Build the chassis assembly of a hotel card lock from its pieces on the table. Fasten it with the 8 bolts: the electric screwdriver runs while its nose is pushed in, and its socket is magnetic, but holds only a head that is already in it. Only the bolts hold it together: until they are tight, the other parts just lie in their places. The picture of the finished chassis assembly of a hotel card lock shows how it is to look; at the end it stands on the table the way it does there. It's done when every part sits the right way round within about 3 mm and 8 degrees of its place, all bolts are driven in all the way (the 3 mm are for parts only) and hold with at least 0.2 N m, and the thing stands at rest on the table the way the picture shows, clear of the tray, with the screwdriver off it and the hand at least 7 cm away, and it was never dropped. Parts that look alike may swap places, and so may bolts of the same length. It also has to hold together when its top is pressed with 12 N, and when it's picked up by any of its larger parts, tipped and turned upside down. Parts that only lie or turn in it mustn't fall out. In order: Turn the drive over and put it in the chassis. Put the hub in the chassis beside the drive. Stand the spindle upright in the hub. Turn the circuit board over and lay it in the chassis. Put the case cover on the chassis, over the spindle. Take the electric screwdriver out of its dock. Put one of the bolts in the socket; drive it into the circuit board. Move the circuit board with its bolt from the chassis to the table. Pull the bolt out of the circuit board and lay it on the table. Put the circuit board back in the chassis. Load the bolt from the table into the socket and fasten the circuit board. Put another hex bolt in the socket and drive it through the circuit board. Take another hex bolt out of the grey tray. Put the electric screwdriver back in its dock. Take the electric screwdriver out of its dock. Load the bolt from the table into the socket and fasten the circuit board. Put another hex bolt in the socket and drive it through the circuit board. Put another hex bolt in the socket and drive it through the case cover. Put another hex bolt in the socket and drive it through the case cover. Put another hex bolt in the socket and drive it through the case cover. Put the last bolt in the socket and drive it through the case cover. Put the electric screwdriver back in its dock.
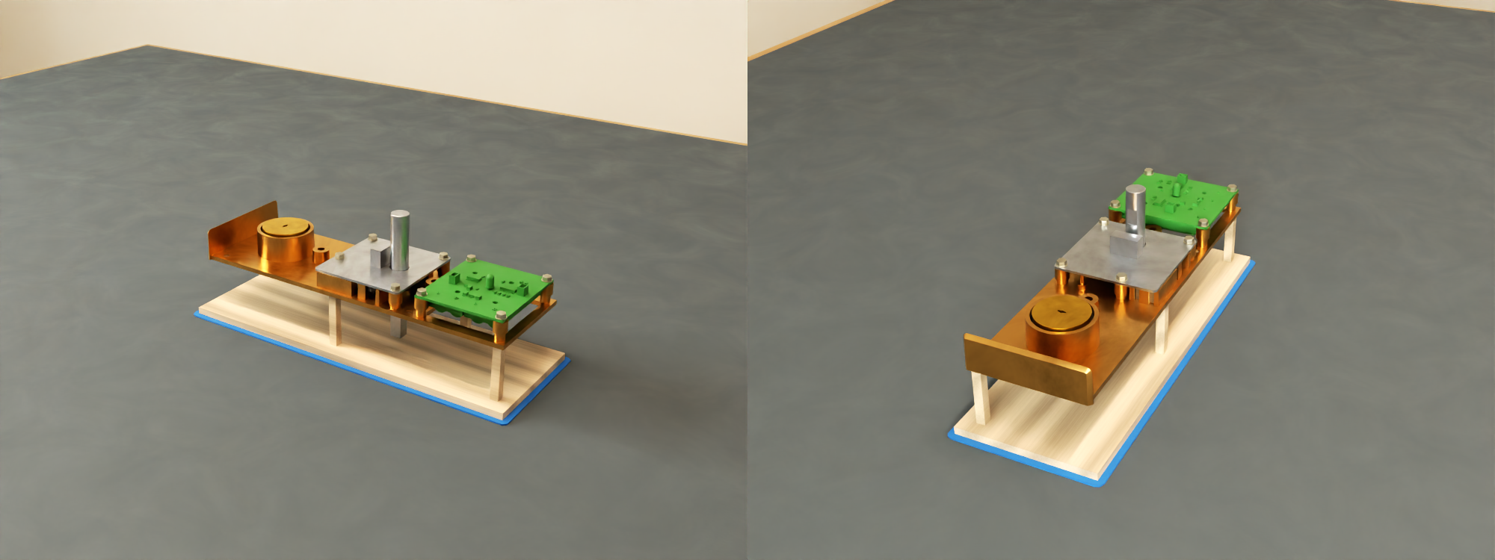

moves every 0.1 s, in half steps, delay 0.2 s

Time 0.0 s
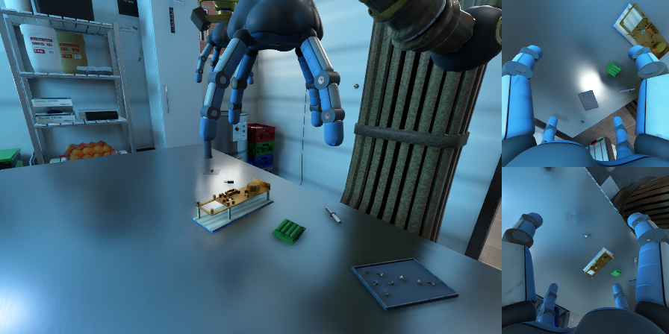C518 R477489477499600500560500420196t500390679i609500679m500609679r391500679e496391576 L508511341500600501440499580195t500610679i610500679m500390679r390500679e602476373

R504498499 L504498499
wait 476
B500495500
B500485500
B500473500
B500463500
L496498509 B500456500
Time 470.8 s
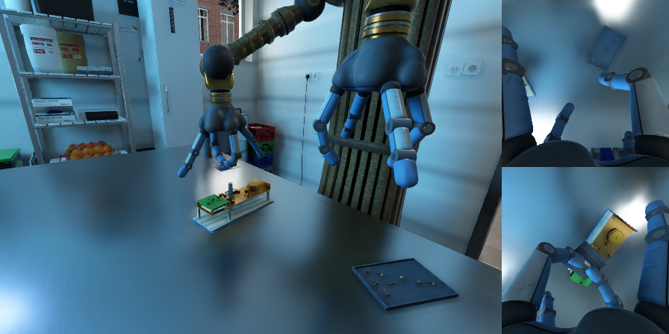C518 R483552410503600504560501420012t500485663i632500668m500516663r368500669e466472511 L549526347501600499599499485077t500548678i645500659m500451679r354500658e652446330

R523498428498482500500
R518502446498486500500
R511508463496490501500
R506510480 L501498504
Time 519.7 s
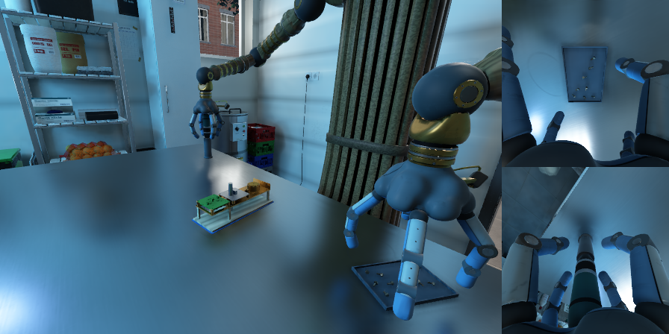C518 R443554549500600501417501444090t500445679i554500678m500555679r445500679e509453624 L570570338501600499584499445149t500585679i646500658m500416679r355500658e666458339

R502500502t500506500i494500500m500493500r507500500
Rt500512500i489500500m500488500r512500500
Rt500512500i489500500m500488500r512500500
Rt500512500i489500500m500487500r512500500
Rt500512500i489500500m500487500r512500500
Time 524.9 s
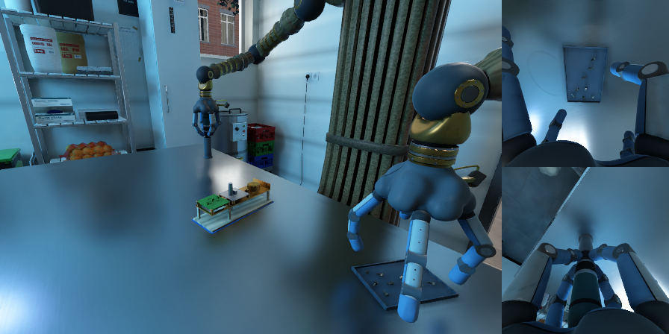C518 R443550549500600501417501444027t500478675i523500674m500525677r476500676e506446625 L570570338501600499587499450125t500573679i646500658m500428679r355500658e666459339

R502416502 L506502499500478500500t500490500m500512500
R502408500r536504475e496448511 L506504499500478502500t500488500m500512500
R503408493500498500500 L506504499500478502500t500488500m500512500
R507414484500496500500 L506504499500478500500t500488500m500512497
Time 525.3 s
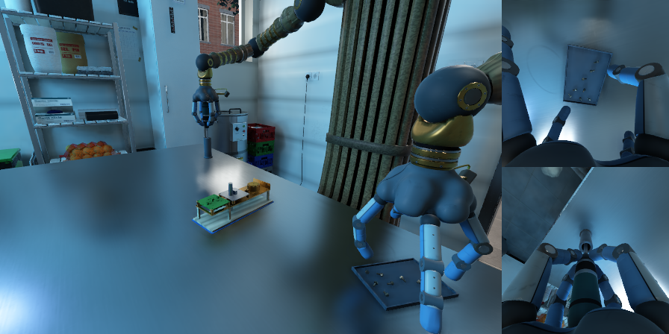C518 R443534549500600501417500444027t500478675i523500674m500525677r476500676e506436628 L571571337501600500594499465102t500564679i646500658m500443679r355500658e668463342

R512432465500492498500t500520487e476466492 L506504499498478500500t500487500m500512492
R516452446500486498500 L506504499498478500500t500487494m500511489
R523474428500480500500 L506504499500478500500t500488489m500511487
R526488415500478500500m497462472e442500462 L506504497500478500500t500489486m500512491
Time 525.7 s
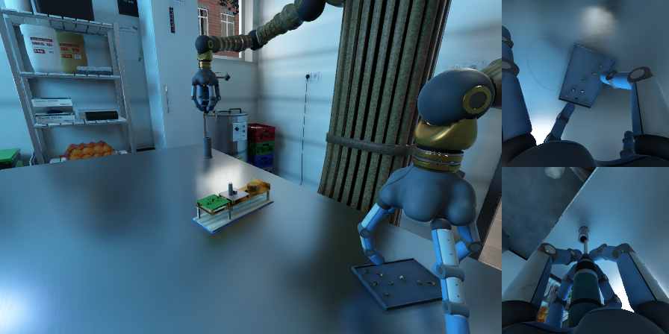C518 R444518544500600501420500440027t500478675i523500674m500525677r476500676e502428627 L572572337500600499598499482070t500548679i646500658m500458673r355500658e670466345

R529494407500476500500 L507504497500478500500t500489490m500511496
R530494404500476500500 L508504498500478500500t500490495m500510499
R528492405498476500500e432508442 L506502499500478500500m500512500
R531492406498476500500 L506502499500478500500t500496499m500513499e502512508
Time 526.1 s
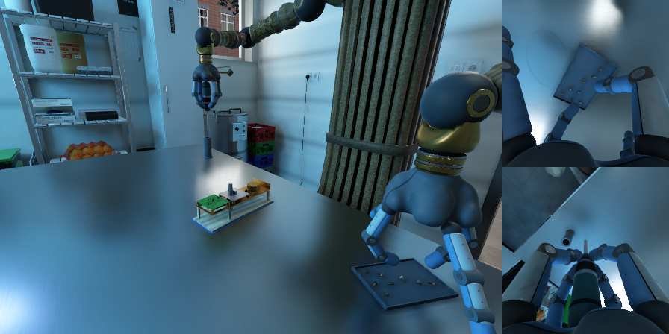C518 R450516524500600501432501427027t500478675i523500674m500524677r476500676e489429618 L573573336501600500600499499040t500532664i646500658m500472663r355500658e672470347

R531492406498476498500e438526431 L506504501500478500500t500497500m500506500
R530492404498476498500i471501482 L506504499500478500500t500496500m500505500
R530496404500476500500 L506510501500480500500t500496500
R528492405500476502500 L506514499498484500500t500492500
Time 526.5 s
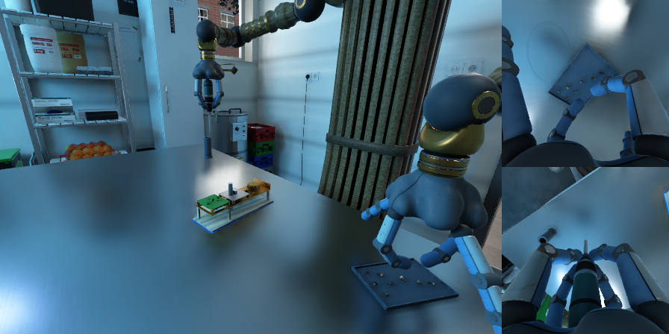C518 R456515503500600500446500416027t500478675i523500674m500524677r476500676e475433603 L574574336501600500599499517023t500526663i646500658m500484663r355500658e673474349

R530494404498476500500 L504522499500488500500t500495500e492510512
R530494404498476500500t500520488 L504524501500492500500t500495500
R528494405498476500500 L504520501500496500500m500501499
R529494407498474500500r536504474 L502516502t500497498i499500501m500505497r501500501
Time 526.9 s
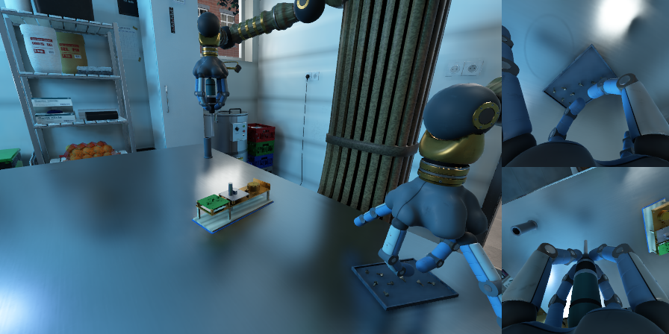C518 R462514482500600501462500407027t500478675i522500675m500524677r476500676e462435583 L574578336501600500596499528013t500519663i646500658m500486663r355500658e673476352

R527492407498474500500 L500508502t500495496i493500506m500509494r506500505
R529492407498476500500 Lt500493495m500511492r508500506
R529492407498476500500m497461471e471498394 Lt500495497i492500506m500507495r508500506
R529494409498476500500i472501482 Lt500501503i505500495m500492505r494500496
